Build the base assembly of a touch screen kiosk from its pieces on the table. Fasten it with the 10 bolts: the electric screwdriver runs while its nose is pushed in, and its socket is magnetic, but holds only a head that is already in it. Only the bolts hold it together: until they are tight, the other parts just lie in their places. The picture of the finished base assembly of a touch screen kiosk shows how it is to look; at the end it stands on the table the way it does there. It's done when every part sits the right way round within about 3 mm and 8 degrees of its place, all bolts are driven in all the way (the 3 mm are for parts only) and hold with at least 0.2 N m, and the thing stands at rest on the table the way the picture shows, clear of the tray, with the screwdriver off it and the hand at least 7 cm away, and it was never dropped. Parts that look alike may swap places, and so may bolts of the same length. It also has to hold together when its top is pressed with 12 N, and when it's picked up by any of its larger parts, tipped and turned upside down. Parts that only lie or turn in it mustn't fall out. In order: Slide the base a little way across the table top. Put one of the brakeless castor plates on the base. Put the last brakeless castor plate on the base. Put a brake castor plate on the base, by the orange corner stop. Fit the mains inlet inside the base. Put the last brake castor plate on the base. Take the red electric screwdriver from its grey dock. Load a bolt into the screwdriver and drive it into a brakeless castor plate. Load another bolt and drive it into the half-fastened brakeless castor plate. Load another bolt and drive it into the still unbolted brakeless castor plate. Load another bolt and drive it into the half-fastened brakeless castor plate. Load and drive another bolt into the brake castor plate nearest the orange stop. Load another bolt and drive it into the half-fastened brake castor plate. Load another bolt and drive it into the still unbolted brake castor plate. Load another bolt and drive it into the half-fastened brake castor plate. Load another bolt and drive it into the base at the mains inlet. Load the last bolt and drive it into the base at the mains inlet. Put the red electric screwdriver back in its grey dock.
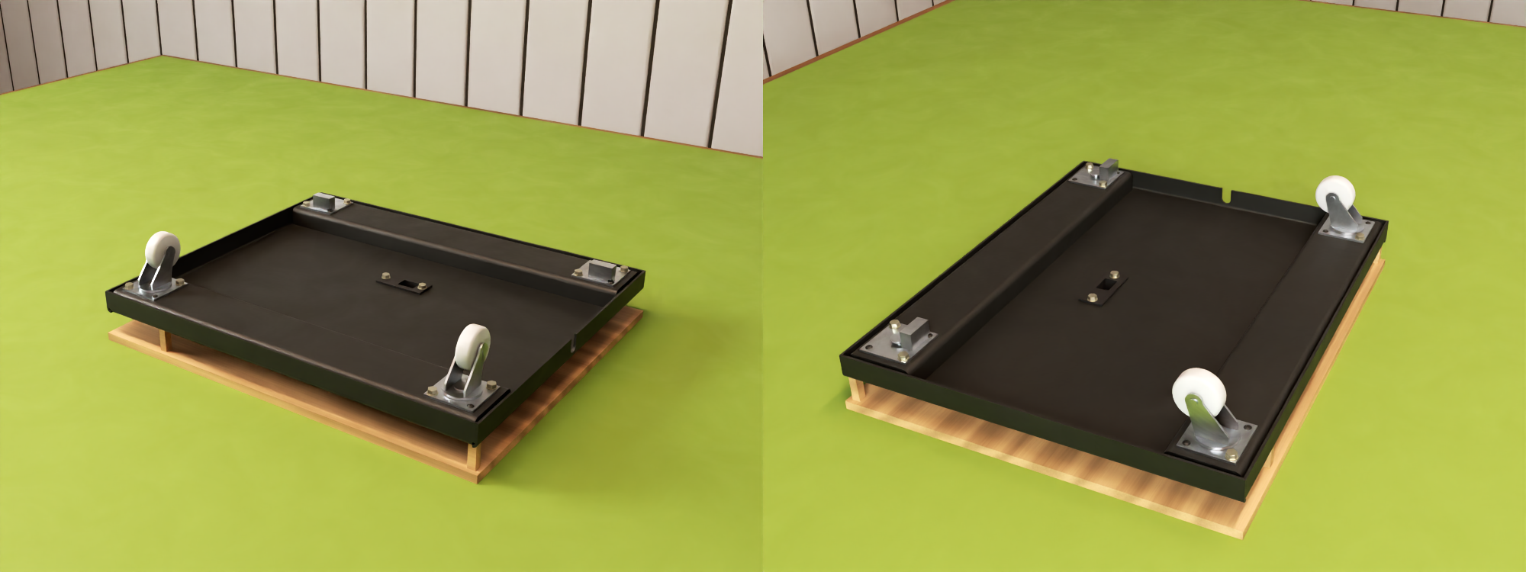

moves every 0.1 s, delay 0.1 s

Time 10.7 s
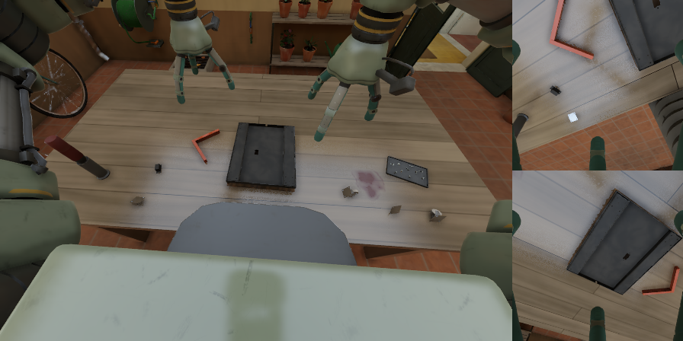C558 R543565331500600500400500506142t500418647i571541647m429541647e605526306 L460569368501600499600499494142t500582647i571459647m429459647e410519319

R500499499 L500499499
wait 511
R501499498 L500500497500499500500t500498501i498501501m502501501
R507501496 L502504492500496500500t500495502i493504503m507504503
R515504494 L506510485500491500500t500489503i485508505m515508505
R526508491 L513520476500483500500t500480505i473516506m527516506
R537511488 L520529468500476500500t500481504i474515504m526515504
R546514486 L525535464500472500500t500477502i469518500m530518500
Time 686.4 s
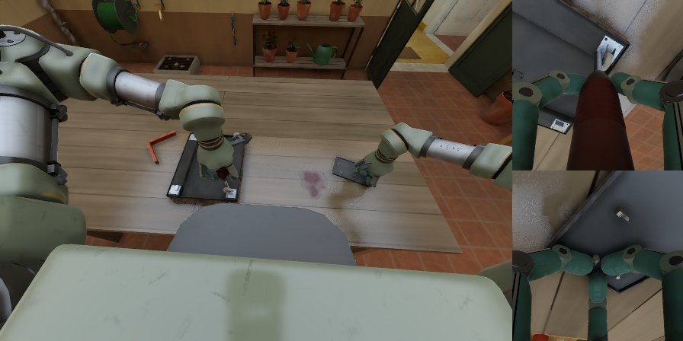C558 R611649339517598505519492598010t500487632i511506632m488507632e632561280 L473611318501600500584499446025t500522645i517490645m483491644e405535321

Rt500502499i497499498m503498498 L499505499t501479489
Rt500504498i495497497m506497496 Lt501479489
R499500499500500500500t500505498i494496496m507496496 Lt501479489
Lt501479489
Ri496498498 Lt501479489
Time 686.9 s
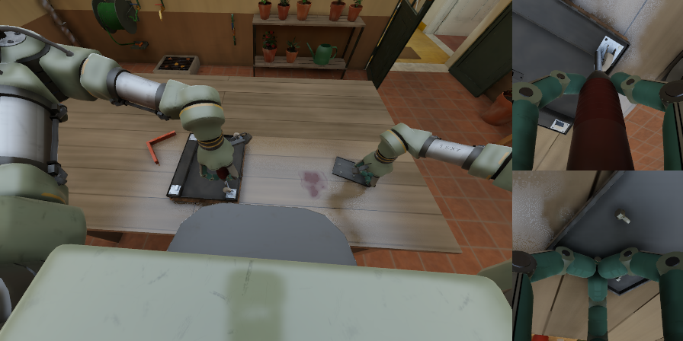C558 R611649339517598505519492598002t500490630i507504630m493504629e632561279 L473611318501600500584499446025t500522645i517490645m483491644e405535321

Rt500500501i498499500m501500500 Lt501479489
Lt501479489
Rt500501500m501500500 Lt501479489
Ri498499499 Lt501479489
R500498499 L499505499t501479489
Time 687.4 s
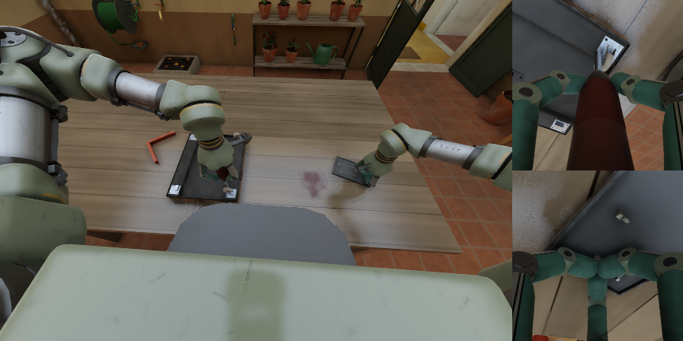C558 R611649339516598505519492598001t500491630i507504631m493504630e632561279 L473611318501600500584499446025t500522645i517490645m483491644e405535321

R500497500 Lt501479489
R499494500 Lt501479489
R498491500 L498505498t501479489
R498487499 Lt501479489
R499485499 Lt501479489
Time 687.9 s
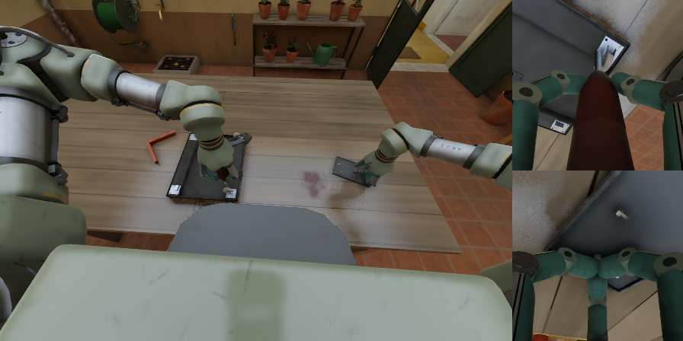C558 R611648339517598505519492598001t500491630i507504631m493504630e632560279 L473612318501600500584499446025t500522645i517490644m483491644e404535321

R499485499 Lt501479489
R500487499 Lt501479489
R500491500 L499505498t501479489
Rt500501500m502499499 Lt501479489i477519481m527513481
Lt501479489i476518482
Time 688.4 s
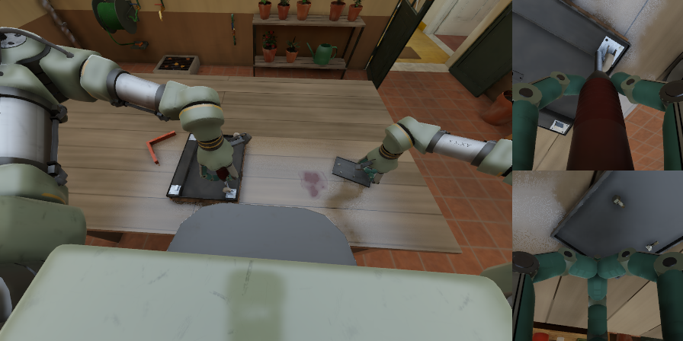C558 R611643339517598505519491598000t500491630i507504631m493504630e633558278 L473612318502600500584499446025t500522645i516489644m482491644e404536321

Lt501479489
Lt501479489
Lt501479489
Lt501479489
Lt501479489
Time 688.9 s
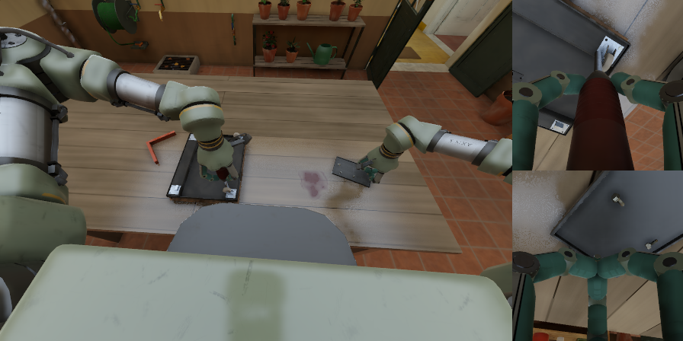C558 R611643339517598505519492598000t500491631i507504631m493504630e633558278 L473612318501600500584499446025t500522645i516489644m482491644e404536321

Lt501479489
Li476519482m527514482
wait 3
L499504499
L499503499
R499498499 L499500499m527513482
L499496498
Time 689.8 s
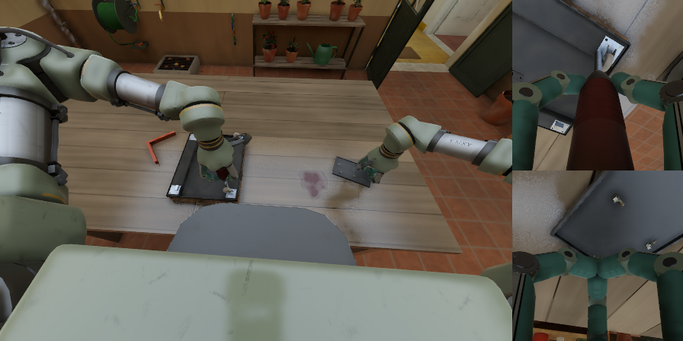C558 R611643339517598505519492598000t500491631i507504631m493504630e633558278 L473612318501600500584499446025t500522645i516489645m482491644e404535321

L499492498
L499489498
L499485498i476519481
L499476498
L499474497
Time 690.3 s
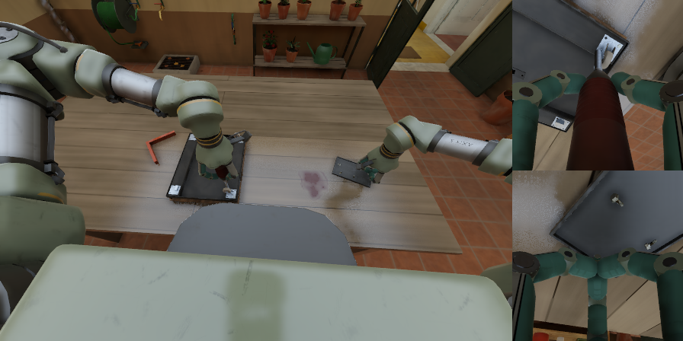C558 R611643339517598505519492598000t500491631i507504631m493504630e633558277 L473608318501600499584498446025t500522645i517490645m483491644e404534320

L499477498
R499499499 L499484499
hold
hold
hold
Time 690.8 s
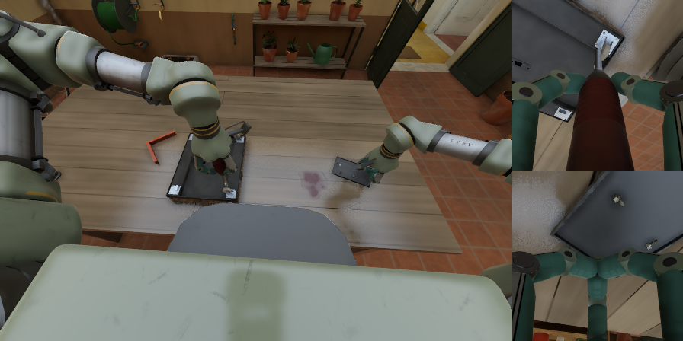C558 R611643339517598505519492598000t500491631i507504631m493504630e633558278 L473602318501600499584498446025t500522645i517490645m483491644e403529319

hold
hold
hold
Lm526514482
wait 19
Lt501478489
Lt501478489
Lt501479489
Lt501478489
Lt501478489
Lt501478489
Lt501478489
Lt501478489
Lt501478489i475518481
Lt501478489
Lt501478489
Lt501478489
Lt501478489
Lt501478489
Lt501478489
Lt501478489
Lt501478489
hold
hold
hold
hold
hold
hold
hold
hold
hold
hold
hold
hold
hold
Li475519480
hold
hold
hold
hold
hold
hold
hold
hold
Lt501478488
Lt501478488
Lt501478489m525514483
Lt501478489
Lt501478489
Lt501478488
Lt501478488
Lt501478489
Lt501478489
Lt501478489
Lt501478488
Lt501478488
Lt501478489
Lt501478489
Lt501478489
Lt501478489
Lt501478489
Lt501478489m525513483
Lt501478488
Lt501478489
Lt501478489
Lt501478489
Lt501478489
Lt501478488
Lt501478488
Lt501478489
Lt501478489
Lt501478489
Lt501478488
Lt501478488
Lt501478488
Lt501478489
Lt501478489
Lt501478488
Lt501478488
Lt501478488
Lt501478488
Lt501478488
Lt501478488
Lt501478489
Lt501478489
Lt501478488
Lt501478488
Lt501478488
Lt501478488
Lt501478488
Lt501478488
Lt501478488
Lt501478488
Lt501478488
Lt501478488
Lt501478488
L500497498500501500500t501478488
L501495497500505500500t501478488
L503491495500510500500t501478488
L507488492500519499500t501478488
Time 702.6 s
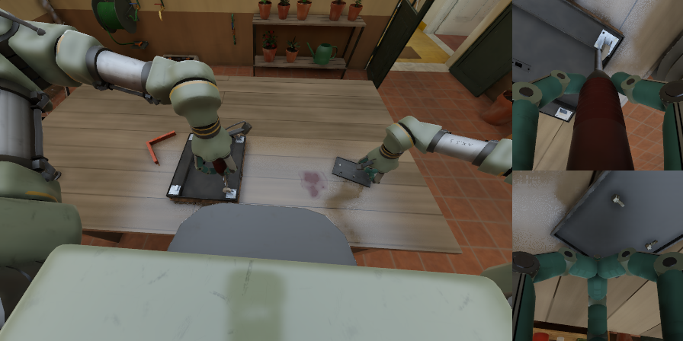C558 R611643339517598505519492598000t500491631i507504631m493504630e633558278 L473601317501600499582498443025t500522645i517490645m483491644e404529319

L510487488500528499500t501478488
L512493486500533500500t501478488e516488504
L511501485500534500500t501478488
L509507488500527500500t501478488
L507509491500519500500t501478488
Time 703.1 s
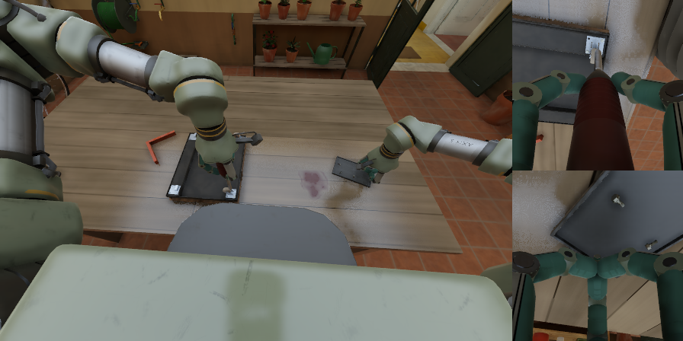C558 R611643339517598505519492598000t500491631i507504631m493504630e633558278 L478599313501600499554498416025t500522645i517490645m483491644e408524320

L503506494500511500500t501478488
Lt501478489
L499499498t501478489
Lt501478489
Lt501478489
Lt501478489
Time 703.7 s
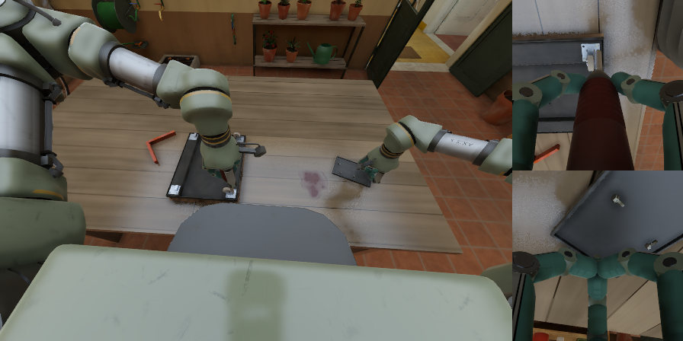C558 R611643339517598505519492598000t500491631i507504631m493504630e633558278 L479601311501600498542498409025t500522645i517490645m483491644e411525322

Lt501478489
Lt501478489
Lt501478489
Lt501478489
Lt501478489
Lt501478489
Lt501478489
Lt501478489
Lt501478489
Lt501478489
Lt501478489
Lt501478489
Lt501478489
Lt501478489
Lt501478489
Lt501478489
Lt501478489
Lt501478489
Lt501478489
Lt501478489m525513484
Lt501478489
L499499499t501478489
L499505499t501478488
L499511499t501478488
L499516499t501478488
L499517500t501478489i474519480
L499515499t501478489
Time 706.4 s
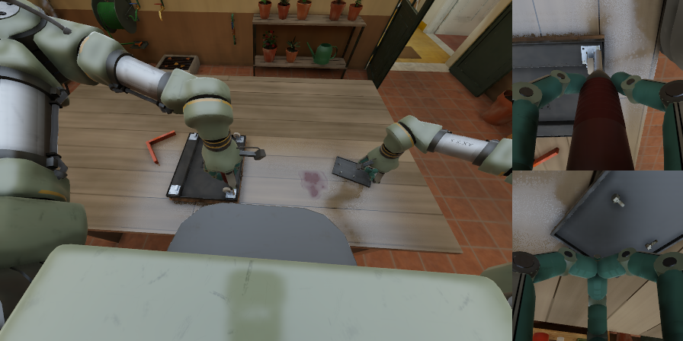C558 R611643339517598505519492598000t500491631i507504631m493504630e633558278 L479605311501600498542498409025t500522645i517490645m483491645e412527323

L499513499t501478489
L499514499t501478488
L499515500501500500500t501478488
L499512500t501478488
Lt501478489
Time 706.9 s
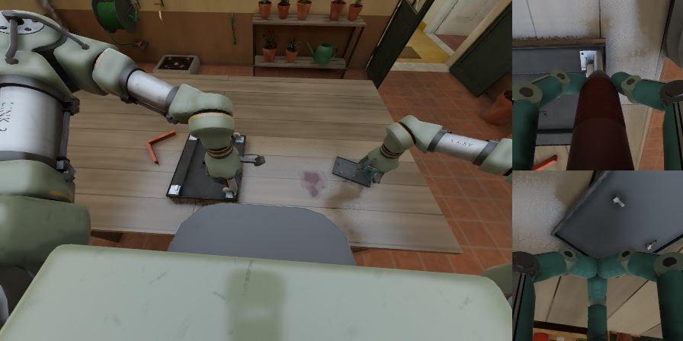C558 R611643339517598505519491598000t500491631i507504631m493504630e633558278 L479611312501600499542499409025t500522645i516489645m482492645e412532324

L499507500500500500500t500478488i476516482m527513482
L499506500
L499500500
L499494500i475516482
L499490500
